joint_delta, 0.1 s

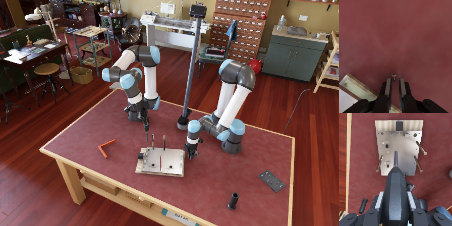R joints 17 1 86 86 71 -93, 468 -72 384, -11 31 -94, -94 -34 -1, 32. L joints 21 -3 145 141 90 -7, 312 184 38, 1 0 -100, 47 88 1, 11. Camera 1371 488 1252, -72 -33 -61, -42 91 2

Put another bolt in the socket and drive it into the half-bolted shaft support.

R500500499499499500490 L501502498500500536500
